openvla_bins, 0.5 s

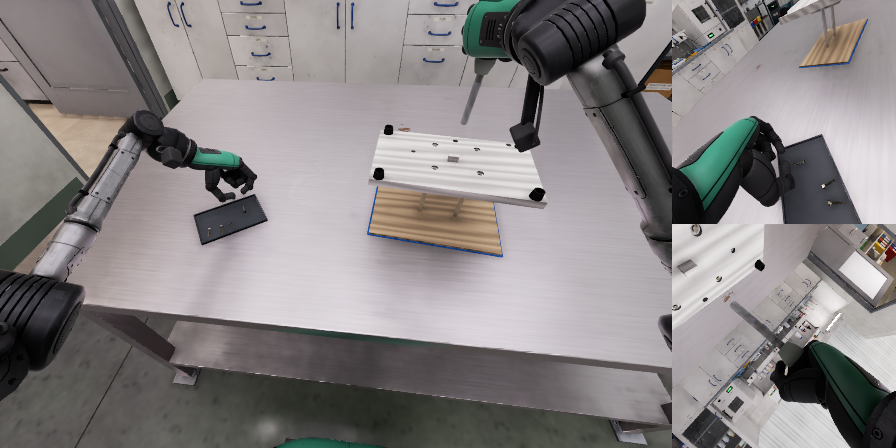R 254 -280 417, 67 -50 55, -74 -34 58, 0, tips 35 63 103, 20 37 68, 5 36 68, -9 32 65, -21 30 63. L -222 -62 663, 15 74 65, -79 49 -37, 4, tips 17 -33 106, 18 -61 107, 7 -44 74, -10 -40 66, -21 -39 59. Base. Head 7 39. Camera 490, -2 -66 -75

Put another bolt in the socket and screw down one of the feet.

128 128 128 128 128 128 0 128 128 128 128 128 128 128 128 128 128 128 128 128 128 128 129 131 132 128 140 141 11 128 128 128 128 128 128 128 128 128 128 128 128 128 128 128 128 128 128 128 128
